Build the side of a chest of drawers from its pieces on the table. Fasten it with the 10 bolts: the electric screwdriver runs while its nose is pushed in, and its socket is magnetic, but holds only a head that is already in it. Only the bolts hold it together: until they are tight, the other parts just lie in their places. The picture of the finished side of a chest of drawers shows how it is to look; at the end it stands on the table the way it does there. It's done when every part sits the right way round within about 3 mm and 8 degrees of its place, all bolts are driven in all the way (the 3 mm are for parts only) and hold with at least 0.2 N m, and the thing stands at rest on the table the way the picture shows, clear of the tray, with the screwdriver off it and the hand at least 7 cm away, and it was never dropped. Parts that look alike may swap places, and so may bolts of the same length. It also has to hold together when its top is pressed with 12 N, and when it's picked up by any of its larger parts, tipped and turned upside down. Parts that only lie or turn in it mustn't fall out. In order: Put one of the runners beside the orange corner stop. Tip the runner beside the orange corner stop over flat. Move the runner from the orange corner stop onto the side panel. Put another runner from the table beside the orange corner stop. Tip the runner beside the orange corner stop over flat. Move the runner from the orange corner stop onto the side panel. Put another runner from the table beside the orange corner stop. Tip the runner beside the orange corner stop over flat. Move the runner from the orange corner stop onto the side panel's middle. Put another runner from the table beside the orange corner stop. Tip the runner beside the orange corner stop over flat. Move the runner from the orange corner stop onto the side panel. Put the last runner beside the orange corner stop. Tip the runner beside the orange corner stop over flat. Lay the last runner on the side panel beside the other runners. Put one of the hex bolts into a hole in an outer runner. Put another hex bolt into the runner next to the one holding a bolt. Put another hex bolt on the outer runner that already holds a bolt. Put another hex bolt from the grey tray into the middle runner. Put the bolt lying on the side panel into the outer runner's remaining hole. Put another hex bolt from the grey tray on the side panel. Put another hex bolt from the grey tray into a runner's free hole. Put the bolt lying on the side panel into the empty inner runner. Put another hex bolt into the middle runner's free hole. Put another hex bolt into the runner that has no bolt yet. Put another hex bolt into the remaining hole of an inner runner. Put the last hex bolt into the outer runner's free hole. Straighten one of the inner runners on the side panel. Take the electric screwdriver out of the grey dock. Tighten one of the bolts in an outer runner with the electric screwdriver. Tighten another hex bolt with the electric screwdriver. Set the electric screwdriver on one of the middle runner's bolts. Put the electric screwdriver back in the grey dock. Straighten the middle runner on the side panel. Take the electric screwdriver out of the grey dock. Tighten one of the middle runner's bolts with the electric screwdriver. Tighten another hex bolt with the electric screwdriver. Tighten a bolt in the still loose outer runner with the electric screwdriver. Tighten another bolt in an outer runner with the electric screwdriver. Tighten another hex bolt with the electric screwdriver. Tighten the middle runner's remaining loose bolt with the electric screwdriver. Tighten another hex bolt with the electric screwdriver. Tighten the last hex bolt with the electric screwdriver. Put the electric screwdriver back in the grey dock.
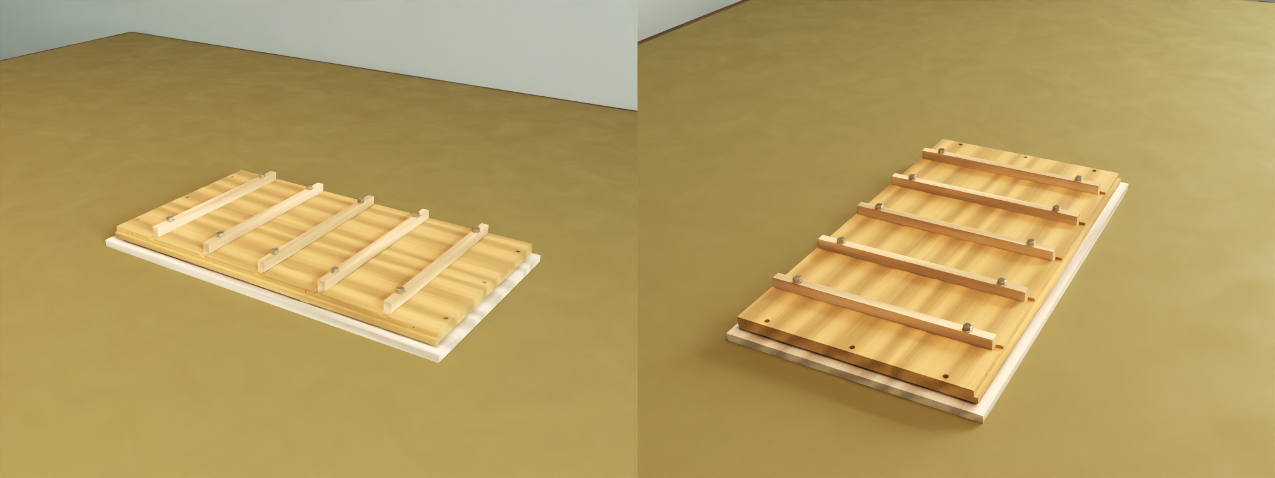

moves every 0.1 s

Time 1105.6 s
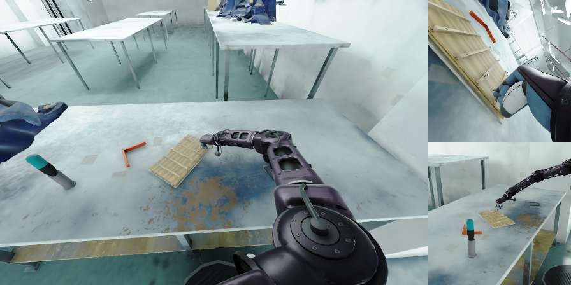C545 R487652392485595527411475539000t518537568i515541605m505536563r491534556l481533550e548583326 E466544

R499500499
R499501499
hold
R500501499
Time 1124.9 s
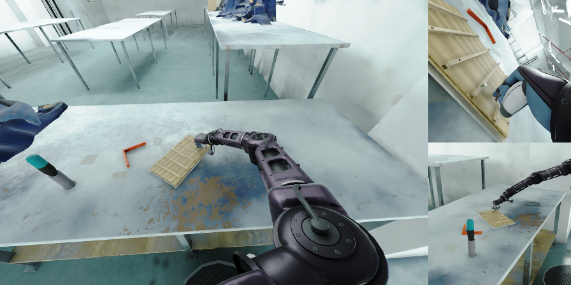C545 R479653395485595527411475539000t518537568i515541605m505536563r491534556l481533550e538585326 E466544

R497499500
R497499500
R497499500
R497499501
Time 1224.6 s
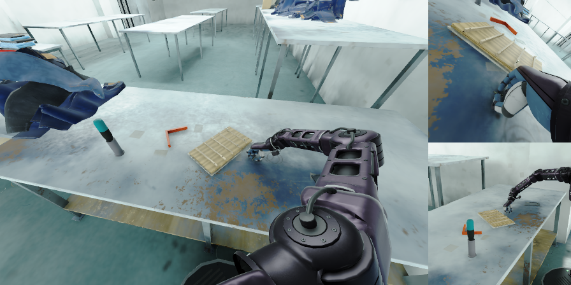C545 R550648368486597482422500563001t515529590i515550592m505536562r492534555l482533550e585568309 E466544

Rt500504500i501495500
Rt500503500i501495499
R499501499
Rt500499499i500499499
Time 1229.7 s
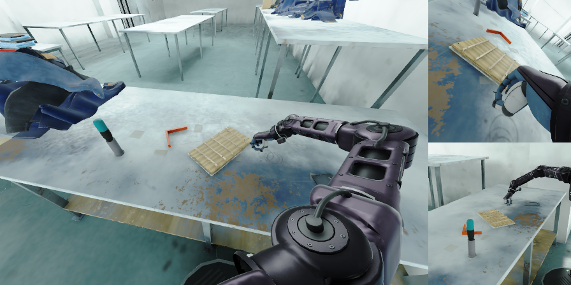C545 R550631367486597482422500563000t515533590i516544592m506536559r492535552l482533547e591560304 E466544

B495495479
B492491463
B490490456
B491491461
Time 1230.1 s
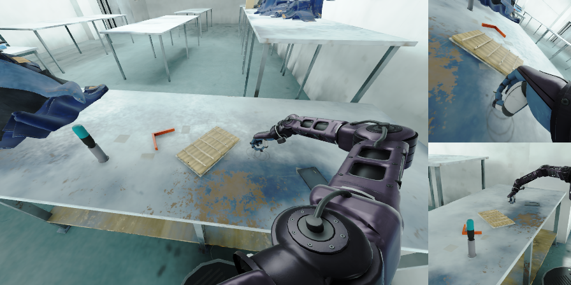C545 R550631367486597482422501563000t515533590i516544592m506536559r492535552l482533547e591560304 E466544

B495494477
B497496487
B496495479
B493491464
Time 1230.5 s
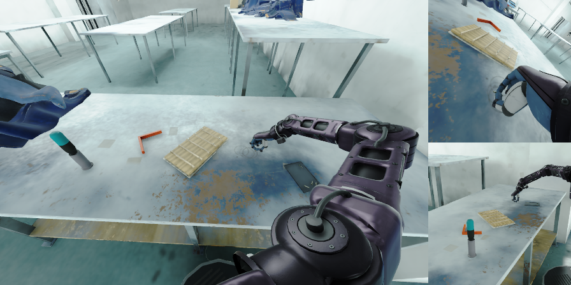C545 R550631367486597482422501563000t515533590i516544592m506536559r492535552l482533547e593560303 E466544

B492488457
B493489463
B496493478
hold
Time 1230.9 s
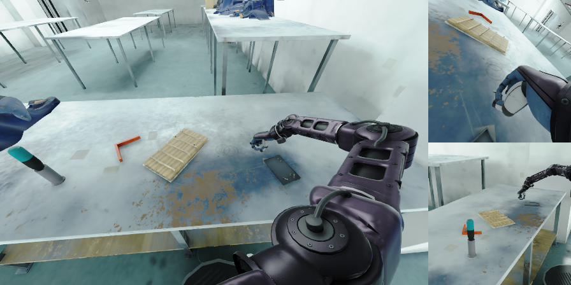C545 R549631367486597482422500563000t515533590i516544592m506536559r492535552l482533547e589560304 E466544

hold
hold
hold
hold
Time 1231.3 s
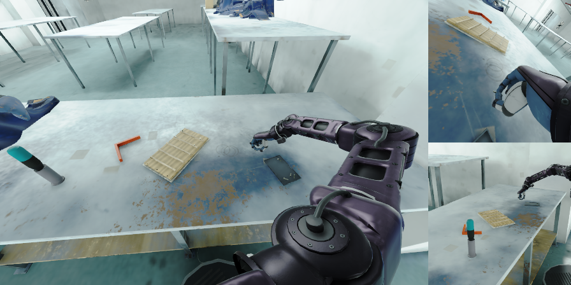C545 R550631367486597482422500563000t515533590i516544592m506536559r492535552l482533547e591560304 E466544

hold
hold
hold
hold
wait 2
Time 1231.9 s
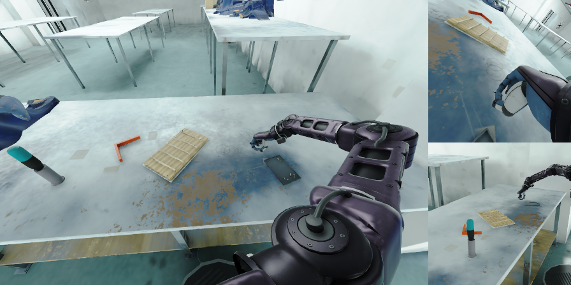C545 R550631367486597482422500563000t515533590i516544592m506536559r492535552l482533547e591560304 E466544

R496499499501499500500t500501499i500499499
R487499500504497500500
R477498500507494499500t500501500m500500501
R470498501510492499500
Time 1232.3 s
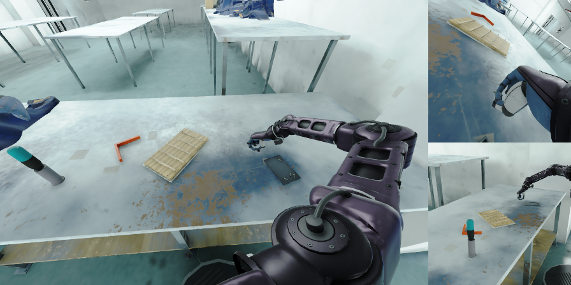C545 R545631368487598487419498559000t515533590i516544592m506536559r492535552l482533547e590560305 E466544

R466498502512490500500i500499500r500499501
R461498502513489500500l501500501
R458498502514488499500
R457498502515488499500m500500501
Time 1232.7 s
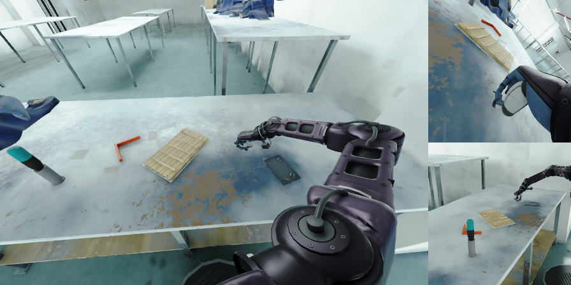C545 R532630369489599501412490547000t515533591i516544592m506536559r492534553l482533548e588562308 E466544

R457499501516488500500
R456499501515488500500
R456499501515488499500
R455499501515488499500
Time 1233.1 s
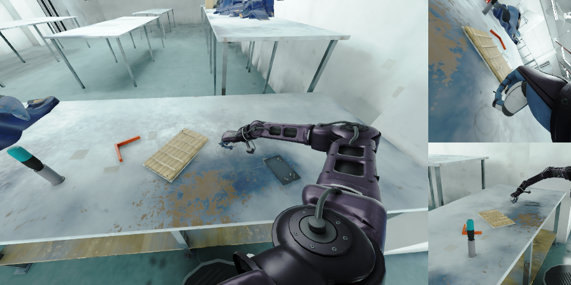C545 R514630371488597520405482527000t515533591i516544592m506536560r492534553l483533548e582566313 E466544

R454499500515488499500
R454499501515488499500
R455499502515488500500
R457499503515488500500
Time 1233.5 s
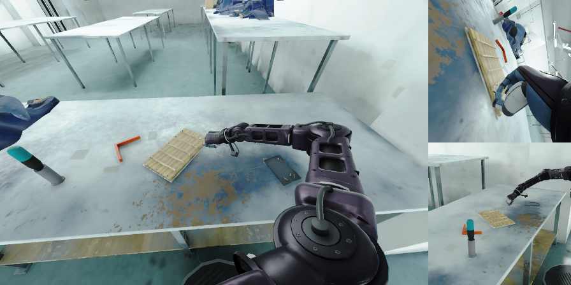C545 R493629372483590540402480503000t515533590i516544592m506536560r492534553l483533548e573570319 E466544

R459499502515488499500
R459499501515488499500e474507513
R459500500515488499500
R459500500515488499500
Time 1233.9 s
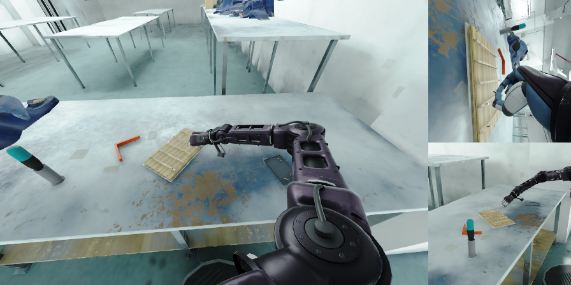C545 R475629374475580555403483482000t515533590i516544592m506536560r492534553l483533548e562573324 E466544

R458500500515488500500
R458498501515488500500
R458498502515488499500
R459499503515488499500
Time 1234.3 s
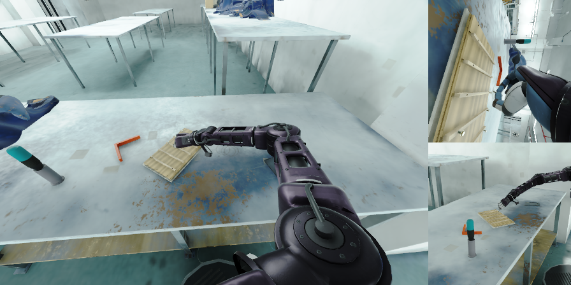C545 R460628374467569565407488464000t515533590i516544592m506536560r492534553l483533548e549578327 E466544

R458500502515488499500
R459501502515488499500
R460502501514489500500
R466503502513490500500
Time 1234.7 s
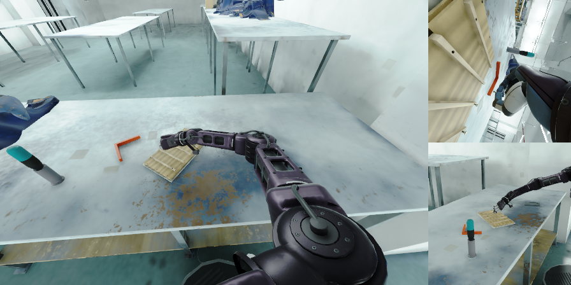C545 R440628376454553571416500446000t515533590i516544592m506536560r492534553l483533548e534587326 E466544

R474503502511492499500
R481504501508494499500
R488504500505497500500
R494502499
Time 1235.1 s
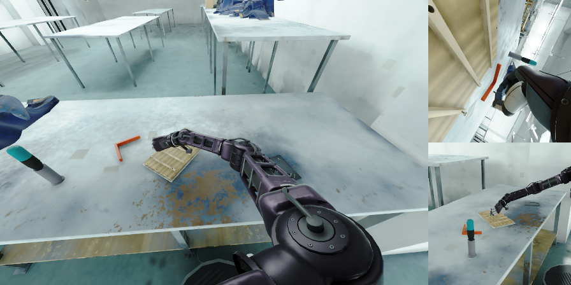C545 R431630377448545572421507439000t515533590i516544592m506536560r492534553l483533548e524592323 E466544

hold
hold
hold
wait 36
R500500499
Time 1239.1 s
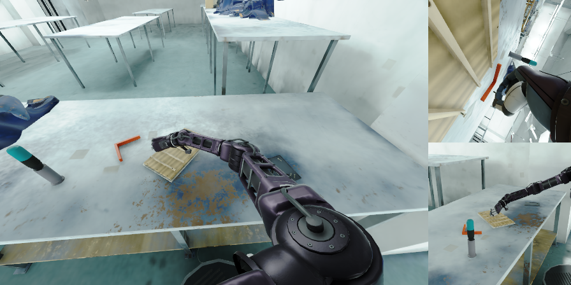C545 R431630377448545573421507439000t515533590i516544592m506536560r492534553l483533548e524592323 E466544

R500504499
R500508499501500499500
R499511498
R499511498502500500500
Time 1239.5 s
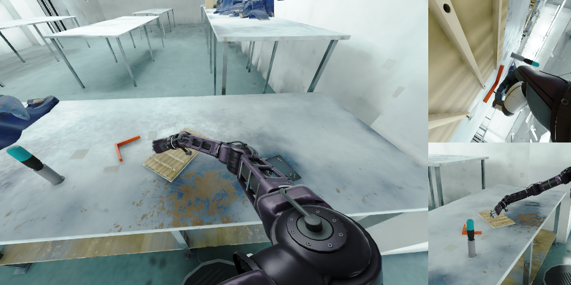C545 R431633377448545573421508439000t515533590i516544592m506536560r492534553l483533548e523594322 E466544

R500510498
R501508498
R500506498
R500503498
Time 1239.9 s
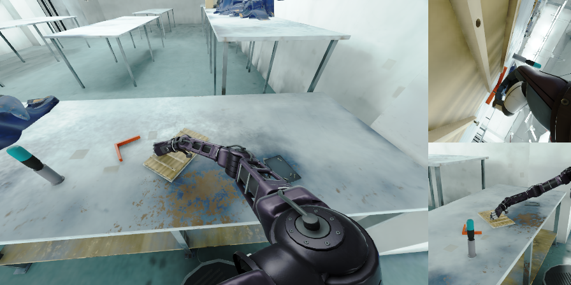C545 R431637377448544573421509439000t515533590i516544592m506536560r492534553l483533548e521596320 E466544

R500501499
hold
hold
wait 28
R501499498
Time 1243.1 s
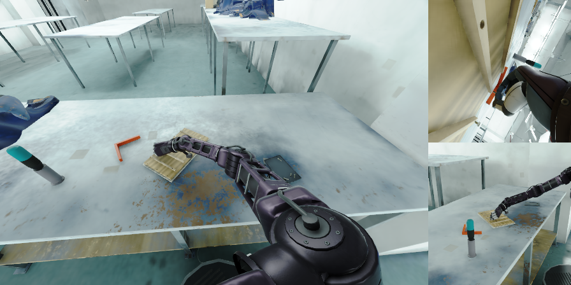C545 R431637377448544573421509439000t515533590i516544592m506536560r492534553l483533548e521597320 E466544

hold
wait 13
R500500499
hold
hold
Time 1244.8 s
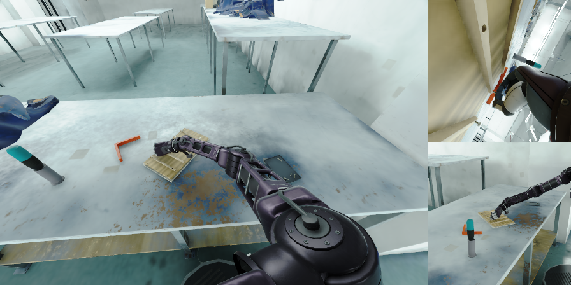C545 R431638377448544573421509439000t515533590i516544592m506536560r492534553l483533548e522597320 E466544

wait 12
R500500499
R501501499
R501503499
R501502499
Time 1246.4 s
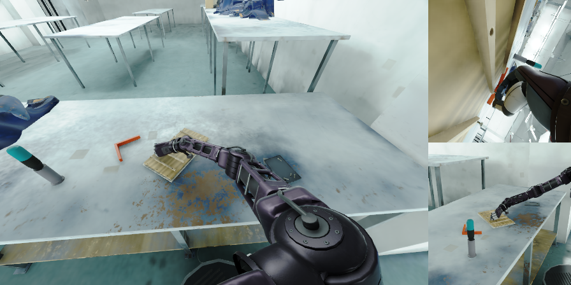C545 R432638377448544574421509439000t515533591i516544592m506536560r492534553l483533548e522597320 E466544

hold
hold
hold
hold
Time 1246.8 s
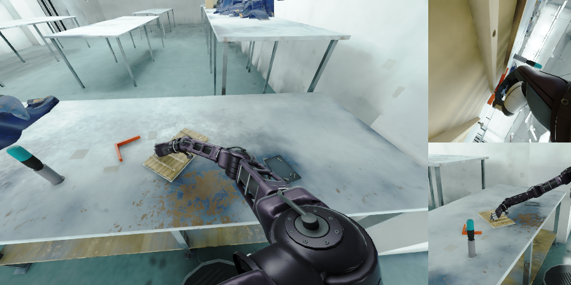C545 R432639377448544573421509439000t515533591i516543592m506536560r492534553l483533548e522597320 E466544

hold
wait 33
Ri500499499
R500498499
R500496499
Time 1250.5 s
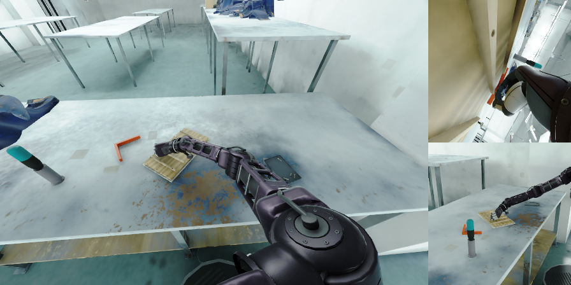C545 R432638377448544573421509439000t515533591i516543592m506536560r492534553l483533548e522597320 E466544

R501490499
R501484499
R503481499498501499500
R507481499496503499500
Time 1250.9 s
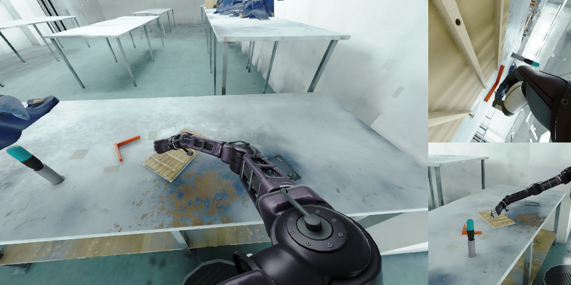C545 R433633377449545573421509440000t515533591i516544592m506536560r492534553l483533548e525593323 E466544

R513486498492505499500m500500499
R518493498488508499500t500501499
R521497497485509499500
R523499497484510499500
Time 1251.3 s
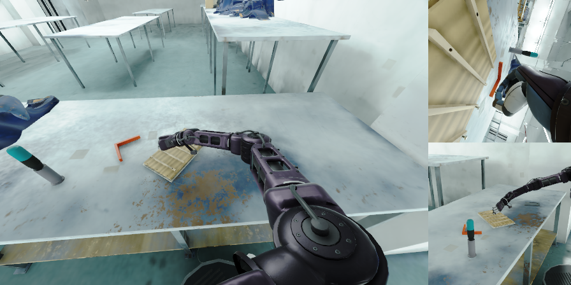C545 R441630376458559569414500449000t515533590i516543592m506536560r492534553l483533548e532585327 E466544

R524499497484510498500
R524499497484511498500
R524499497483511498500
R524499497484510499500
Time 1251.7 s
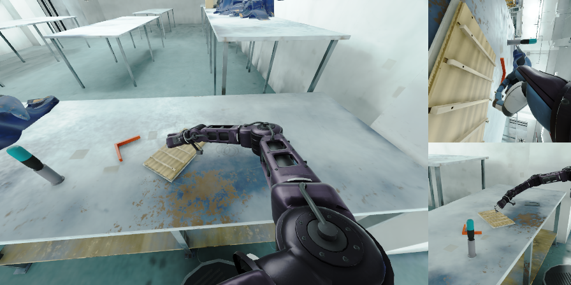C545 R452631376470575559407491464000t515533590i516543592m506536560r492534553l483533548e540578329 E466544

R524499496484510499500
R523498497484510498500
R524498498484511498500
R525499498484511498500
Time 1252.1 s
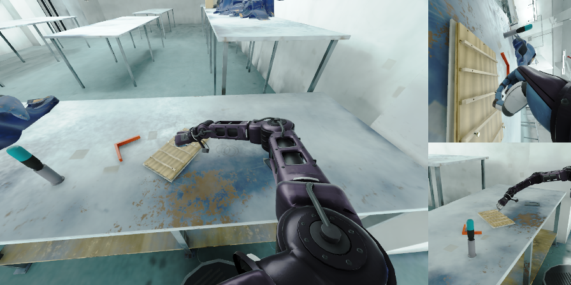C545 R462631375480587544403487481000t515533590i516543592m506536560r492534553l483533548e546574329 E466544

R525499498484510499500
R525500498484510499500
R525501498484510498500
R524501499484510498500
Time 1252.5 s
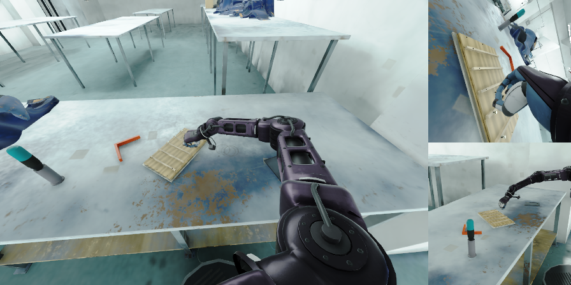C545 R473632374487596525401487499000t515533590i516543592m506536559r492534553l483533548e552572328 E466544

R524500498484511498500
R525500498484511498500
R525500498485510499500
R525501499485510499500
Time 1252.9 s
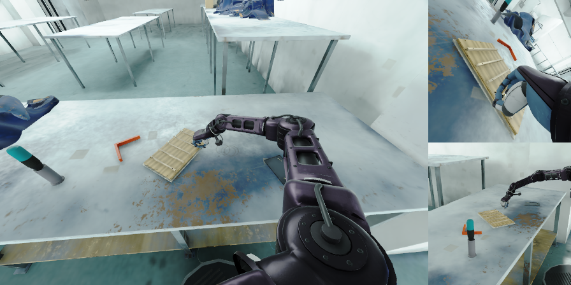C545 R484632373491599505402490516000t515533590i516543592m506536559r492534553l483533548e557571327 E466544

R525500499484510498500
R525499499484510498500
R523501498486510499500
R519505498488508499500
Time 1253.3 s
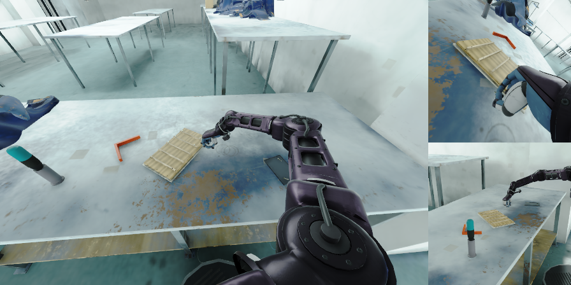C545 R493633372492599486405497530000t515533590i516543592m506536559r492534553l483533548e560570325 E466544

R513510499492505499500
R506516500496502499500t500501500
R501519500499501499500
R500520499
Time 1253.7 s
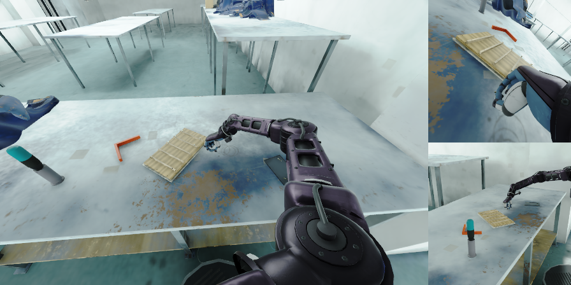C545 R496640372493597479406501535000t515533590i516543592m506536559r492534553l483533548e559573325 E466544

R500519499
R500517499
R500512499
R500508499
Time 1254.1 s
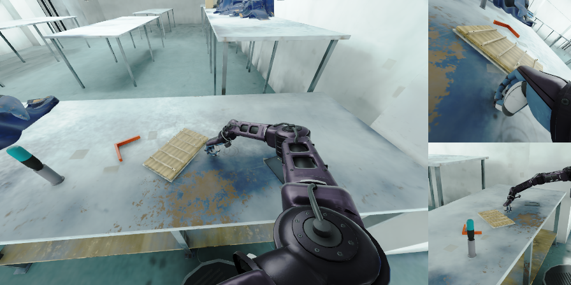C545 R497646372493597479406501535000t515533590i516543592m506536559r492534553l483533548e557577325 E466544

R500504499
hold
hold
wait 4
Rt500499500i500501500
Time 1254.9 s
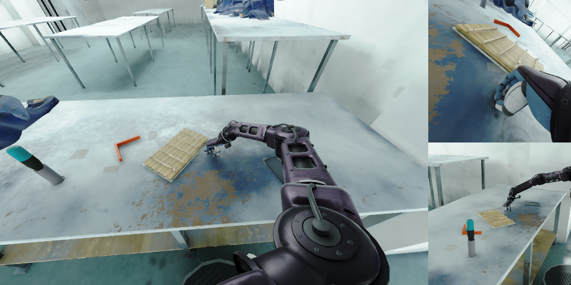C545 R497647372493598479406501535000t515533590i516543592m506536559r492534553l483533548e556577325 E466544

Rt500497500i500503500
Rt500495500i499505500
Rt500495500i499508500m500500501r500500501l500500501
Rt500496500m500500502
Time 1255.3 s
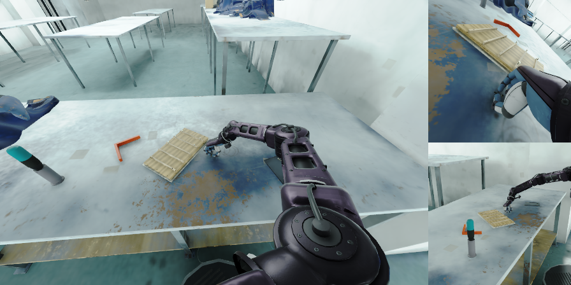C545 R497647372493598479406501535001t515529590i515549592m506536560r492534554l483533549e556577325 E466544

Rr500500502
Rm500500502
hold
Rl500500501
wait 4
R500497500
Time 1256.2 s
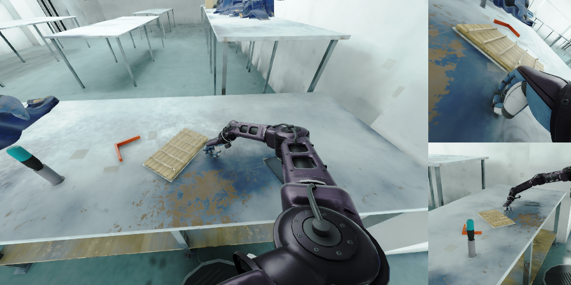C545 R497647372493598479406501535005t515527590i515552592m506536562r492534555l483533550e556577325 E466544

R500494501t500501500i500499500
R501492503t500503499i500497499
R503491505t501508496i502492496m500500498r500500498l500500498
R504491508t502514493i503487493m500500497
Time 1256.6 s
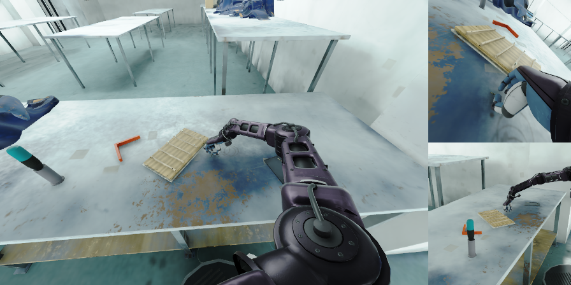C545 R497645373493598479406501535002t515528590i515550591m506536562r492534555l483533550e556576325 E466544

R505491510t502514493i503488493r500500497l500500498
R504494507t499494503i498506504m499500502r500500502l500500501
R502497503r500500502
Rm500500502
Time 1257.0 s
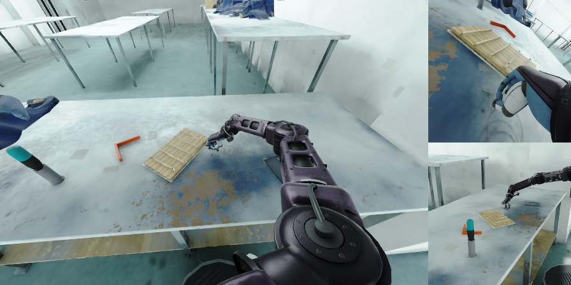C545 R499642377493597479406501535000t515531589i516548591m505536562r492533555l483533549e555576326 E466544

R499499499t500497502
Rt500499501
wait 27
R499500498
R498502495
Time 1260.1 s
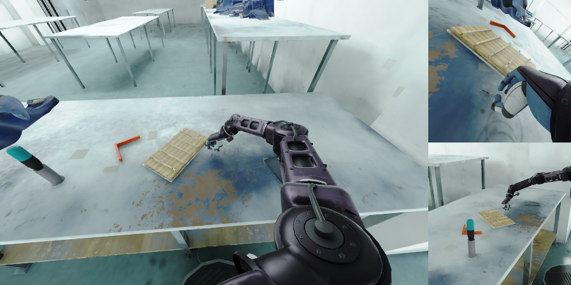C545 R499642377493598479406500535002t515528590i516550592m505536562r492534555l483533550e555576326 E466544

R497504492
R496506490
R495507490
R496508493
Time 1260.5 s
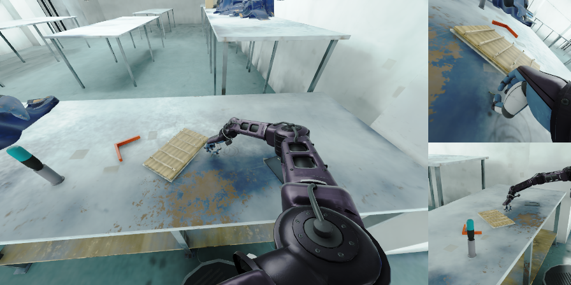C545 R498644374493598479406501535002t515528590i516550592m505536562r492534555l483533550e556577325 E466544

R497507496
R498505497
R499504498
hold
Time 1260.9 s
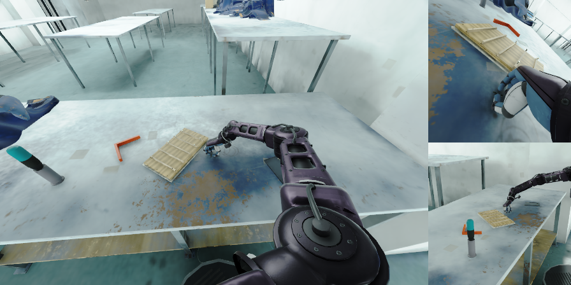C545 R497648373493598479406501535002t515528590i516550592m505536562r492534555l483533550e556578325 E466544

hold
hold
Ri499500500
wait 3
Rt500504500i501495500
R500501499
Rt500504500i501495500
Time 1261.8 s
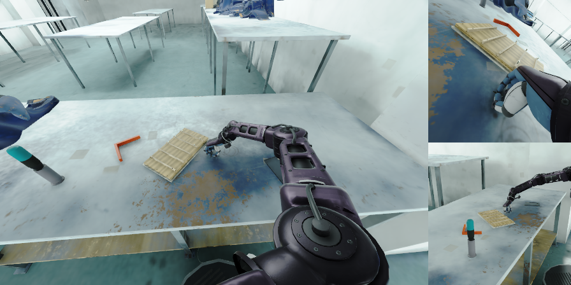C545 R497648373493598479406500535000t515530590i516548592m505536562r492534555l483533550e556578325 E466544

Rt500503501i500496500
hold
Rt500499499i500499499
R499501499t500500499i500498499m500501498r500500498l500500499
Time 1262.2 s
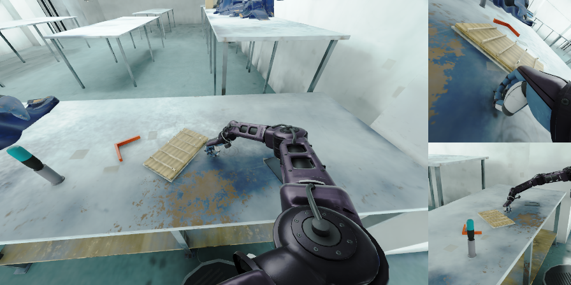C545 R497648373493598479406500535000t515533590i516544592m506536562r492534555l483533550e556578325 E466544

Rt500502499i501497499m500500498l500500498
Rm500500497r500500498
Rr500500498l500500498
Ri500498499m500500498
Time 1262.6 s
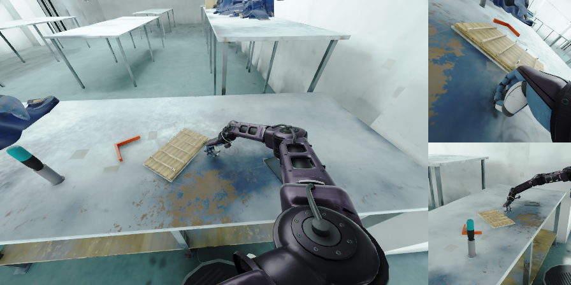C545 R497648373493598479406500535000t515533590i516544592m506536559r492534553l482533548e555578325 E466544

Rt500502499r500501498
Rl500501499
hold
R500499499
R500496499t500501500
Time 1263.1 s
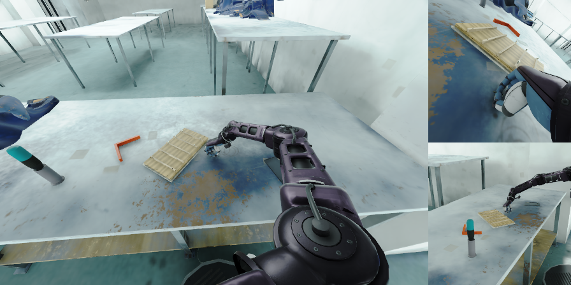C545 R497648373493598479406501535000t515533590i516543591m506536558r492535551l482534546e556578325 E466544

R500491499i500499500
R499486499r500500501
R500481499t500502499l500499501
R500477500i500498499
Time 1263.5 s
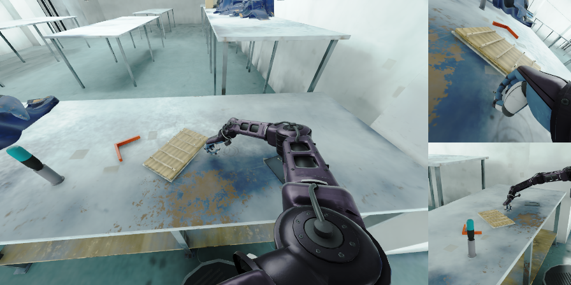C545 R497643373493598479406501535000t515533590i516543592m506536558r492535552l482534546e558575325 E466544

R500475499
R500475499m500500501
R500478499
R499482499
